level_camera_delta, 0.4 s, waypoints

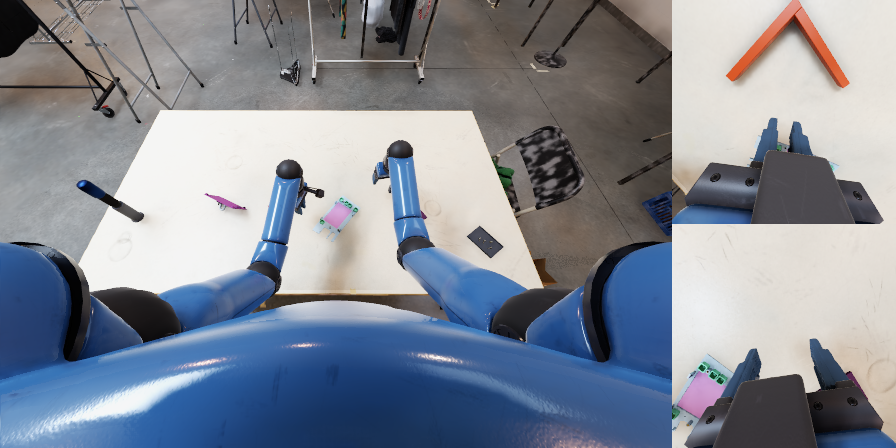R 195 728 570, 0 95 30, 99 -5 15, 71. L -139 751 446, 0 100 3, 36 -3 93, 20. Base. Head 0 63. Camera 822, 0 89 45, 100 0 0

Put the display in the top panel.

R548517447486554511519 L422486529504480500500 B500500500 E501500
